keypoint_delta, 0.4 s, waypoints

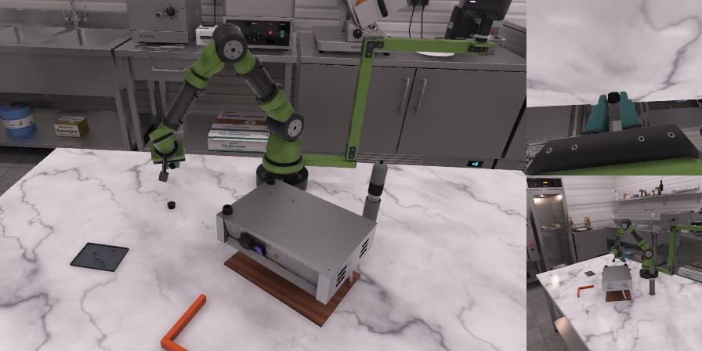R -287 612 1041, -10 76 64, -98 3 -20, 23. Camera 666, 1 53 85, 100 -2 0

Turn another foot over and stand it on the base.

R562365463545522456560537455
